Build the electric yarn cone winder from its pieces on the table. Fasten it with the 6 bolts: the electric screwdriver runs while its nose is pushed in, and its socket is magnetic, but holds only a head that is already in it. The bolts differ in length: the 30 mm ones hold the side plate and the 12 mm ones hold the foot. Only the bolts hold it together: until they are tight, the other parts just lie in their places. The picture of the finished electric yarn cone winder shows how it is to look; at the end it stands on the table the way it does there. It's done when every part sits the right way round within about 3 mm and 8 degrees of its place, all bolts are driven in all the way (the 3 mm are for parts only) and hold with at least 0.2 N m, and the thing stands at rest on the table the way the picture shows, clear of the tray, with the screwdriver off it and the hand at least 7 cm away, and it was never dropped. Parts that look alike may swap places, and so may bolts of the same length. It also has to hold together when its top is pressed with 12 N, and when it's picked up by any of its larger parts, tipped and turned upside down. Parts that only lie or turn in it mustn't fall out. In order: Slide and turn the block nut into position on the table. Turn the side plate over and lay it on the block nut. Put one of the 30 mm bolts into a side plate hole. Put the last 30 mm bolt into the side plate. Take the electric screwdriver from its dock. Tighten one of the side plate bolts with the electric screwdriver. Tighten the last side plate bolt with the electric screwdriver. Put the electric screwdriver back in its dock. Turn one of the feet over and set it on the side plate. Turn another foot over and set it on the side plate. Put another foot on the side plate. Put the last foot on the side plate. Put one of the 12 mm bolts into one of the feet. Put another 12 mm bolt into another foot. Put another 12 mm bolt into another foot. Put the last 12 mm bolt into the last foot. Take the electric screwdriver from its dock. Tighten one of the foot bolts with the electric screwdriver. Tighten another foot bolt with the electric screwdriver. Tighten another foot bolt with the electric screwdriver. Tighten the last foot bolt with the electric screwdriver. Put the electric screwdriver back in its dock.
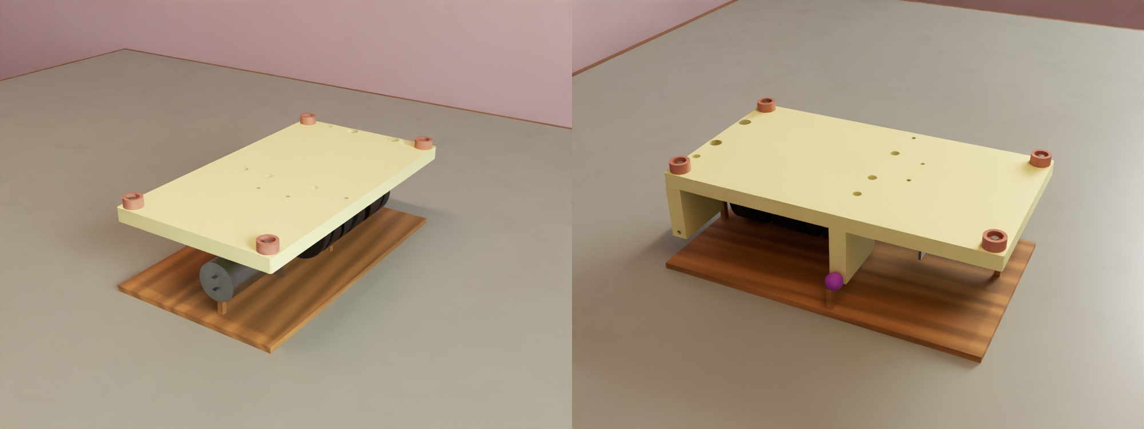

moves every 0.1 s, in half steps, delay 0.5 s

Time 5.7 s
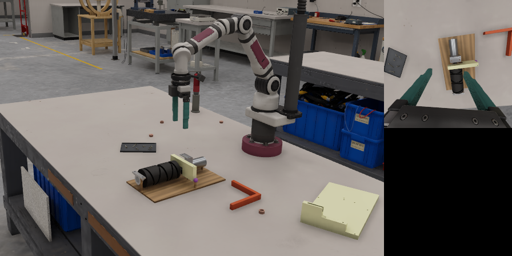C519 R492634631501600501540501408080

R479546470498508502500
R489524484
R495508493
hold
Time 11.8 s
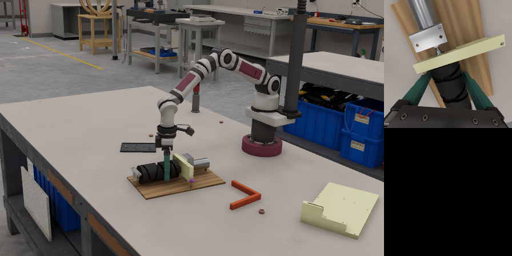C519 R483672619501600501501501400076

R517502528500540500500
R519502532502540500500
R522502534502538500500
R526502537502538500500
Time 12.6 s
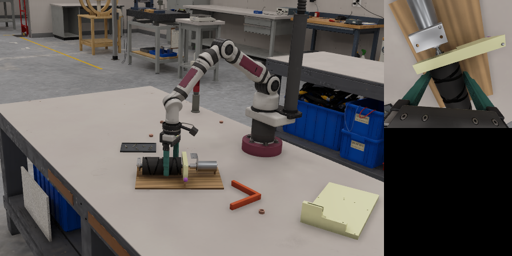C519 R488672629500600500462500408076

R529490532500522500500
R527490529500520500500
R520490522500514500500
R512490512
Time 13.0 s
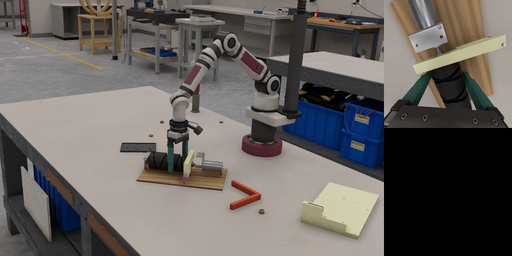C519 R494672638500600501440501420076

R504492503500502502500
hold
hold
R498492498
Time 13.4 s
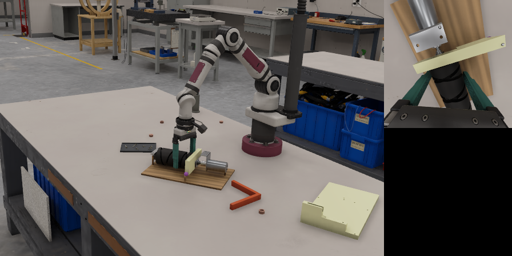C519 R500672644501600501429501430075

hold
hold
hold
hold
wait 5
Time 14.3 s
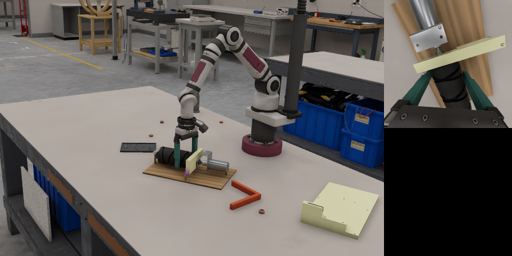C519 R500672644501600501428502430075

hold
R498502498498496502514
R498502498498488502500
R500500498500480502500
R502500500502478500500
R502498502502484498500
R500500502500492500500
R500500500
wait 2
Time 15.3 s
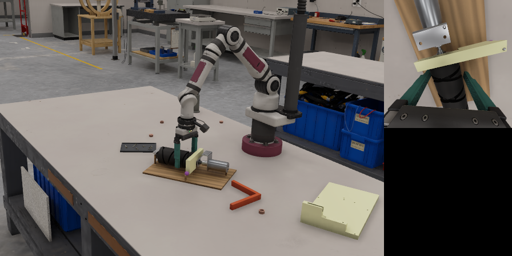C519 R500672644501600501436501423080

hold
hold
hold
hold
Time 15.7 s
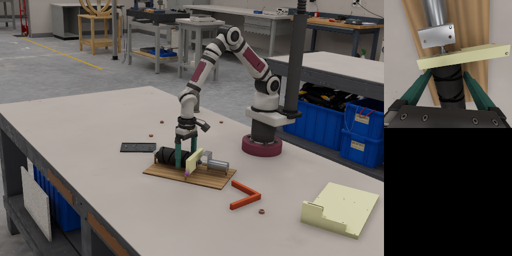C519 R500672644500600501439501421080

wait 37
R500488500
R500470500
R500452500
R500442498500500498500
R510436490
R520436479499498496500
R535438466497498493500
R549442452494498491460
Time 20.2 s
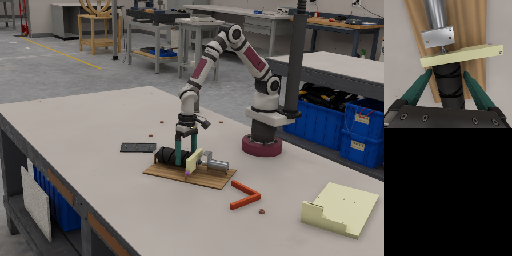C519 R500666644500600501439501421080

R560446438494498491500
R567452431492498488500
R572458428492498486500
R576464428490498486500
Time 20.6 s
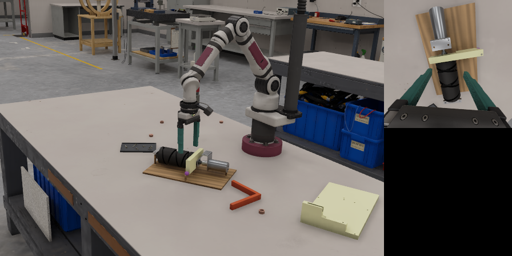C519 R505652639503600500440502420080

R578468429490498486500
R578472427490498486500
R579478423490498486500
R579486423490498486500
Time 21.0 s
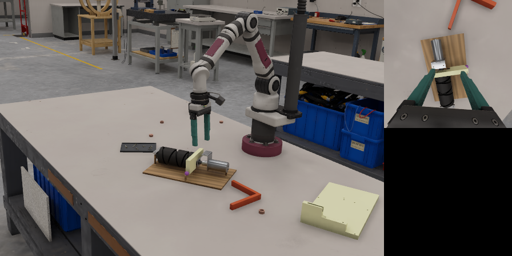C519 R517643627509599495441502419050

R579490423490498486500
R579494423490498486500
R577500422490498486500
R579506423488498486500
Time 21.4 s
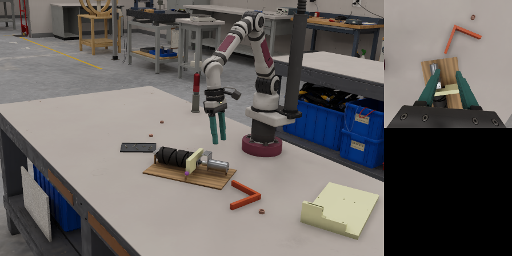C519 R533637612517598490442502418040

R579510423488500488500
R579514423488500488500
R579522425490498486500
R576530426490498486500
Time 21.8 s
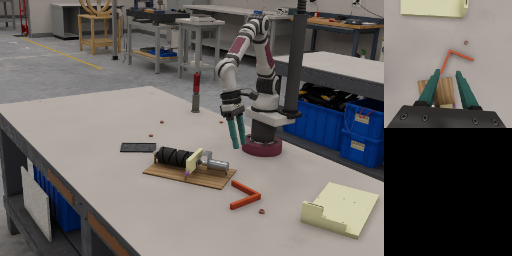C519 R549636596526596485444502417040

R576536428490498488500
R574538430488500488500
R574540430488500488500
R574542430490500488500
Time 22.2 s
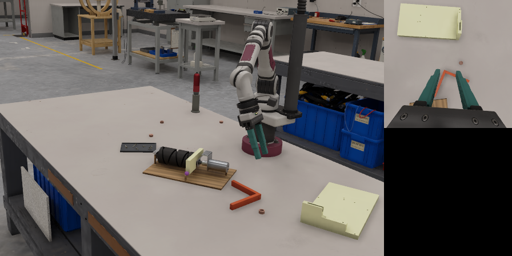C519 R565638580534592480445502417040

R569546431490498490500
R562550436490498490500
R553548444492500490500
R543542453493502493500
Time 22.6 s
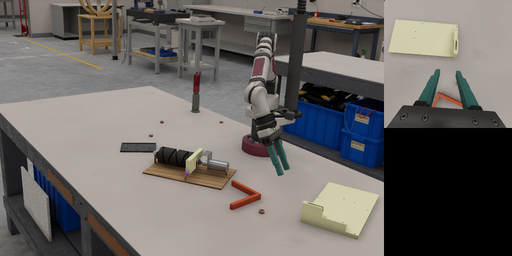C519 R580646566541588475446501416040

R530528469495502495500
hold
hold
R500502500498500500500
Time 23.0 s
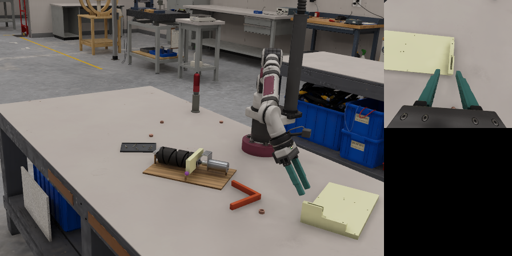C519 R594657552548583472447501415040

hold
hold
hold
hold
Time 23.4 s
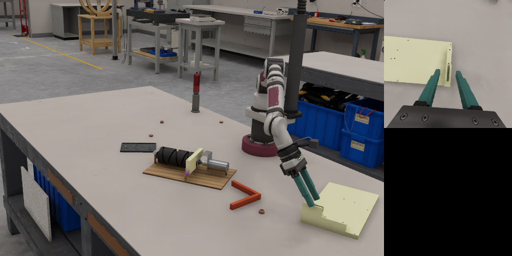C519 R597659549549582470447500415040

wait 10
R505508495
R510518492
R516528489
R519534487
R521536485
R519536487
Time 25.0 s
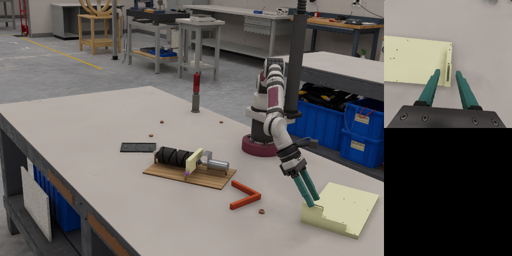C519 R597660549549582470447500415040

R516530489
R514524490
R509514494
R505506497
